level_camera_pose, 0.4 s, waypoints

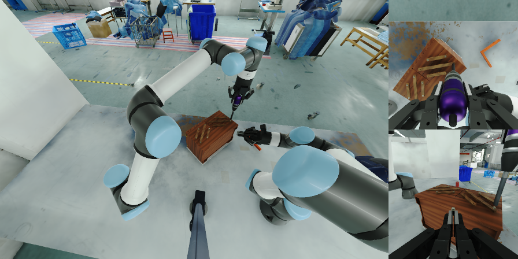R 277 623 438, -94 15 32, 32 0 95, 2. L 241 481 568, -1 100 0, 99 1 -14, 35. Camera 856, 0 80 60, 100 0 0
R569656360406515532532500595002 L560620392499600500599501486035

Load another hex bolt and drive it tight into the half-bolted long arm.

R569656360406515532532500595000 L561612393499600500599501486026
